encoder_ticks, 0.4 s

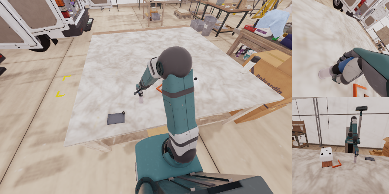R joints -12 26 121 0 -7, 547 117 131, -6 -8 -99, 95 30 -9, 37, tips 15 21 124, 24 73 126, 6 72 125. Torso joints 617. Base. Camera 13 161 800, 59 -10 -80, -17 -99 0
1909,2348,3428,2048,1973,37,15,21,124,24,73,126,6,72,125,617,0,0,2048

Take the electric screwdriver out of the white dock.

1908,2349,3427,2048,1974,17,15,29,124,24,69,125,6,69,125,617,0,0,2048
